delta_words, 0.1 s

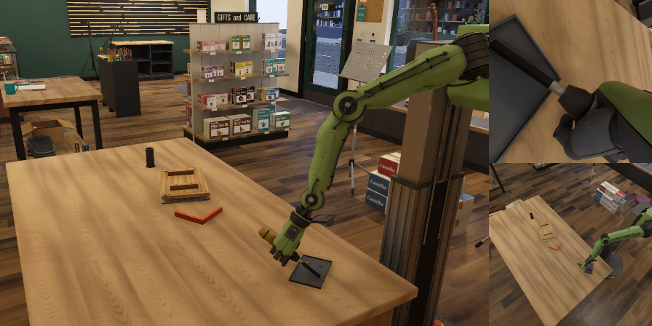R 115 727 1134, -30 85 44, -47 27 -84, 0, tips 35 65 102, 20 39 66, 6 38 66, -10 36 59. Base. Camera 750, 0 34 94, 100 -1 0

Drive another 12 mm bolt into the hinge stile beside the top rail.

R left 1 up 3 near 1 tipaway 0t500501499i501508492m500508495r499507493 B500500500
